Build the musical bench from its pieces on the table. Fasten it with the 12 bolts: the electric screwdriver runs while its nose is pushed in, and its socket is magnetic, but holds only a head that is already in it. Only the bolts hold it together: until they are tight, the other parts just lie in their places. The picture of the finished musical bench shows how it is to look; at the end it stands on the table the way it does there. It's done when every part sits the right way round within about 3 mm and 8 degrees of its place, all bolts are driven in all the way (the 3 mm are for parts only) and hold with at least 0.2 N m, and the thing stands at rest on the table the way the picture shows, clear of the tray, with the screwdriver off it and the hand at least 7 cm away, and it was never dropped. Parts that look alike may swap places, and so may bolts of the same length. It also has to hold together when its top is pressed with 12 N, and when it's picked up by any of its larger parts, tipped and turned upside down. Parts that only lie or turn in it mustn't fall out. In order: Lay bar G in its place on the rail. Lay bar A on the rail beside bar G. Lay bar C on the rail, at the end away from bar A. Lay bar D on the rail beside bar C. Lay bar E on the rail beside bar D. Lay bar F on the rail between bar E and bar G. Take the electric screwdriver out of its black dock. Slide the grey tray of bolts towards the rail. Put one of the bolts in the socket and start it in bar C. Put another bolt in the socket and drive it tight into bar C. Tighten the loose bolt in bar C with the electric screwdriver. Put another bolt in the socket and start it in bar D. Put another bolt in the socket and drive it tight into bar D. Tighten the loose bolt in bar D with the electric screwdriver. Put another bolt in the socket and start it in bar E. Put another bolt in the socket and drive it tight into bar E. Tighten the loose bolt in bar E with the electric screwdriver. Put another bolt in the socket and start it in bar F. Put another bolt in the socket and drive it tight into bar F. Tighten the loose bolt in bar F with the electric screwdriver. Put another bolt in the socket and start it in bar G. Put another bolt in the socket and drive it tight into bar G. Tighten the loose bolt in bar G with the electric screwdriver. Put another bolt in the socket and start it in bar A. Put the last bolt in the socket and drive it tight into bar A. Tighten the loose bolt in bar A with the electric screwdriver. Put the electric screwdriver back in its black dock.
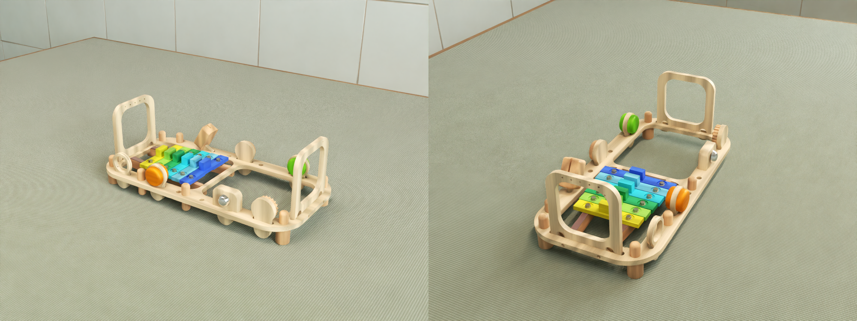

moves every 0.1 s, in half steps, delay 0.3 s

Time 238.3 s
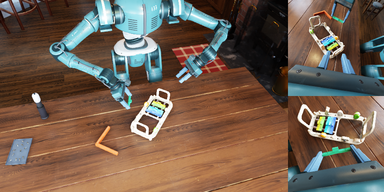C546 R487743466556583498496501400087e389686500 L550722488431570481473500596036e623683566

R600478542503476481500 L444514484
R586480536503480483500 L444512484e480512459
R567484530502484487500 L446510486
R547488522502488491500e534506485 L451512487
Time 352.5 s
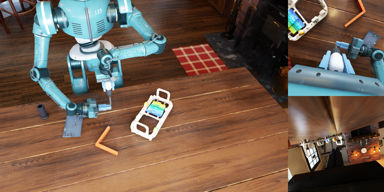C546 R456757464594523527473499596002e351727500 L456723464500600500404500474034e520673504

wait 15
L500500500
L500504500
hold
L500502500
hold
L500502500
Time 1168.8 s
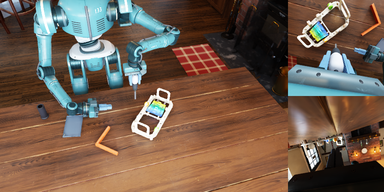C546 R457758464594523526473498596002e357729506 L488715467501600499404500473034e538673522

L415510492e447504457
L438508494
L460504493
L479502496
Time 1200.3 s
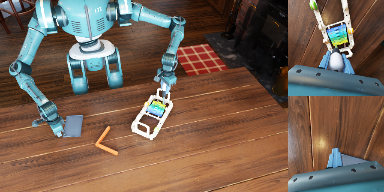C546 R390768420496600498444499583000e341701477 L532734476499600500444499583034e550670549

L502498500
hold
hold
hold
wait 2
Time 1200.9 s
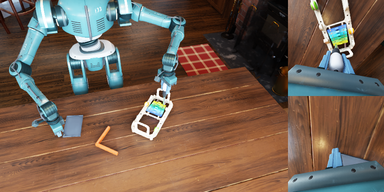C546 R390768420496600498444499583000e341701477 L533734475499600500444499583034e550670549

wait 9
L500500500
L500502500
L500504500
L500504500
L498504500
L500498500
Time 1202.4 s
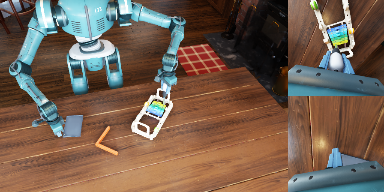C546 R390768420496600498444499583000e341701477 L533735475499600500444499583034e550671549

hold
hold
hold
hold
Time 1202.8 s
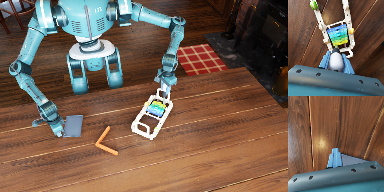C546 R390768420496600498444499583000e341701477 L533735475499600500444499583034e550671548

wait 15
L498500498
hold
L500500500
L500500502
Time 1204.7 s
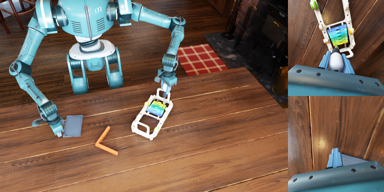C546 R390768420496600498444499583000e341701477 L533735475499600500444499583034e550671549

hold
L498500502
hold
L496500501
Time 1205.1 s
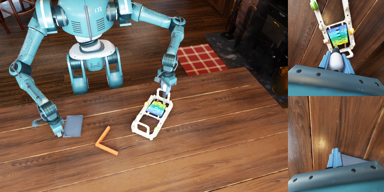C546 R390768420496600498444499583000e341701477 L533735475499600500444499583034e550671548

L498500498
hold
L502500498
L504500499
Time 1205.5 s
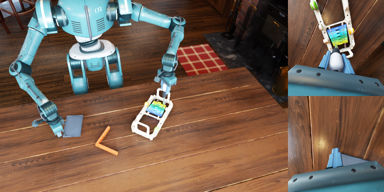C546 R390768420496600498444499583000e341701477 L533735476499600500444499583034e550671549

L504500501
hold
L499500504
L496500503
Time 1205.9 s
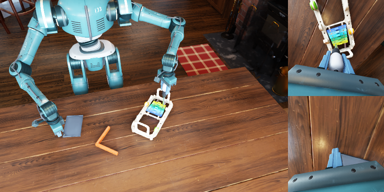C546 R390768420496600498444499583000e341701477 L533735475499600501444499583034e550671548

L496498499
L495498497
L497498496
L499498496
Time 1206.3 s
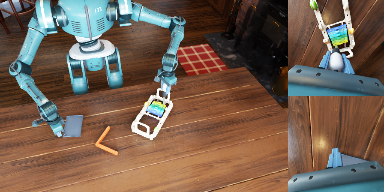C546 R390768420496600498444499583000e341701477 L533735476499600500444499583034e550671549

L502500498
L502500500
hold
L500500502
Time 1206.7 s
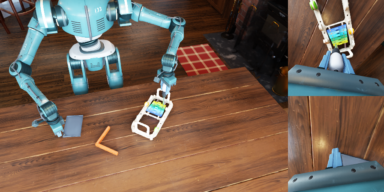C546 R390768420496600498444499583000e341701477 L532735475499600501444499583034e550671548

hold
hold
hold
hold
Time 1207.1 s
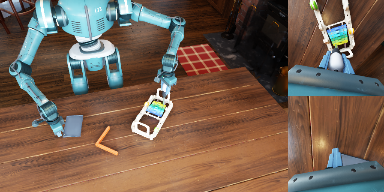C546 R390768420496600498444499583000e341701477 L533735475499600501444499583034e550671548

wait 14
L500504498
L500508500
L500512500
L500514500
L500514500
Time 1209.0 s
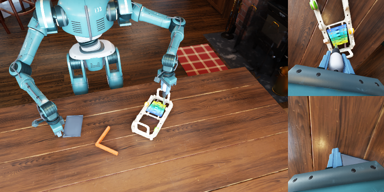C546 R390767420497600498444500583000e341701477 L533735475499600501444499583034e550671548

hold
hold
hold
hold
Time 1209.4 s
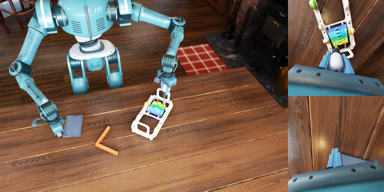C546 R390767420497600498444500583000e341701477 L533736475499600501444499583034e550671548

hold
hold
hold
hold
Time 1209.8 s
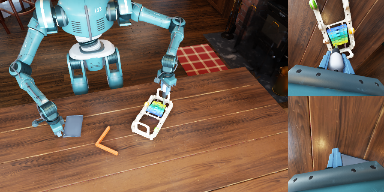C546 R390767421497600498444500583000e341701477 L533736475499600501444499583034e550671548

hold
hold
hold
L500504500
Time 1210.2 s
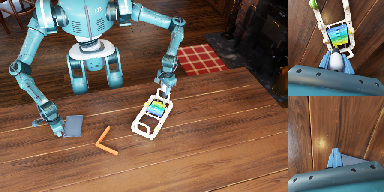C546 R390767420497600498444500583000e341701477 L533736475499600501444499583034e550671548

L500498500
L500496500
hold
hold
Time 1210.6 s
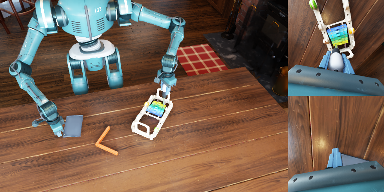C546 R390767420497600498444500583000e341701477 L533736475499600501444499583034e550671548

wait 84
R502502500
R504504501
R505506503
R503508504
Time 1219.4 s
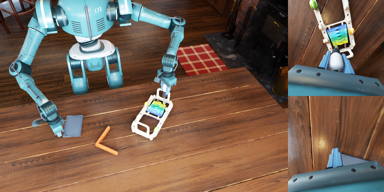C546 R390767420496600498444499583000e341701477 L533736475499600501444499583034e550671548

R503508504
R503508504
R503508504
R500510502
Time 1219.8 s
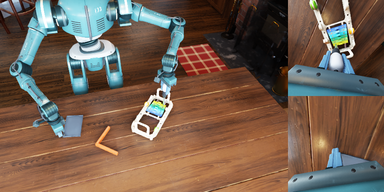C546 R391769421497600498444499583000e341701477 L533736475499600501444499583034e550671548

R500512500
R500510500
R500500500 L500498500500500500500
hold
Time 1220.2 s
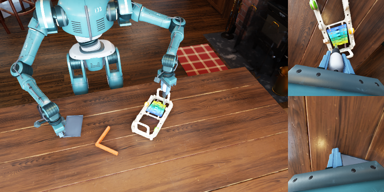C546 R391770422496600498444499583000e342702478 L533736475499600501444499583034e550671548

hold
hold
hold
hold
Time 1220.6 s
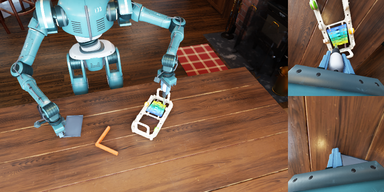C546 R391771422496600498444499583000e342702478 L533736475499600500444499583034e550671548

hold
hold
hold
hold
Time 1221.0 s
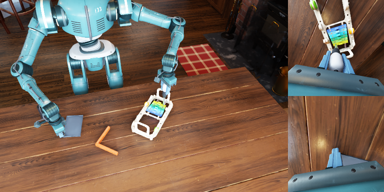C546 R391771422496600498444499583000e342702478 L533736476499600500444499583034e550671549

hold
hold
hold
hold
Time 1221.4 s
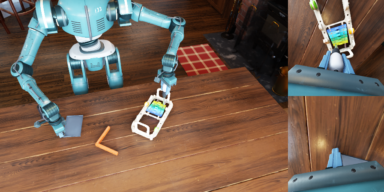C546 R391771422496600498444499583000e342702478 L533736476499600500444499583034e550671549

hold
hold
hold
hold
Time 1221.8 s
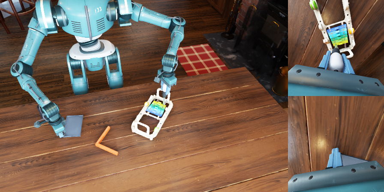C546 R391771422496600498444499583000e342702478 L533736476499600500444499583034e550671549

R502500502
R507500507
R512500510
R514500511
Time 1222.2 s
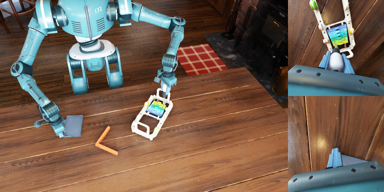C546 R391771422496600498444499583000e342702478 L533736476499600500444499583034e550671549

R516500511
R519500513
R519502515
R517502513
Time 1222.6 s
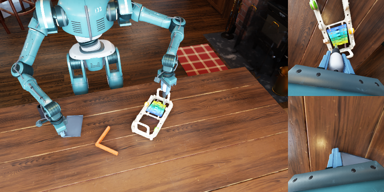C546 R393770423496600498444500583000e342703478 L533736476499600500444499583034e550671549

R516502511
R516500509
R514502510
R510502508
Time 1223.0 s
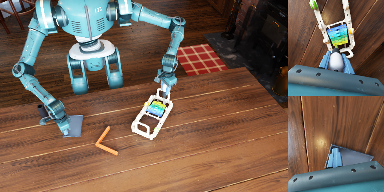C546 R397770426496600498444499583000e343704478 L533736476499600500444499583034e550671548

R505500505
R500498500
R493490495
R486480490
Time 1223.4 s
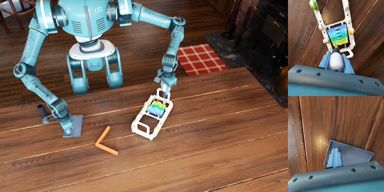C546 R400770428496600498444500583000e344704478 L533736476499600500444499583034e550671548

R486478490
hold
hold
hold
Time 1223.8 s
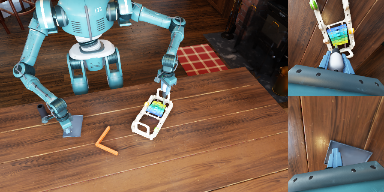C546 R399768427496600498444499583000e343704478 L533736476499600500444499583034e550671549

hold
hold
hold
hold
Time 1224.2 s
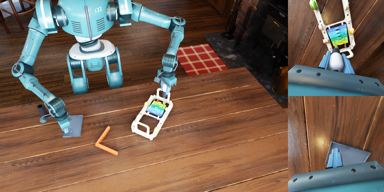C546 R398767426497600498444500583000e343703478 L533736476499600500444499583034e550671549

hold
hold
hold
hold
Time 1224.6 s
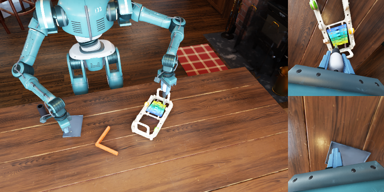C546 R398767426496600498444499583000e343703478 L533736476499600500444499583034e550671548

hold
hold
hold
hold
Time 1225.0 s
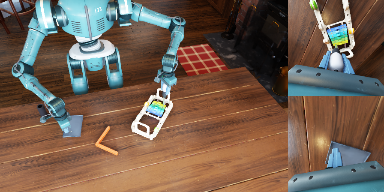C546 R398767426496600498444499583000e343703478 L533736476499600500444499583034e550671548

hold
hold
hold
hold
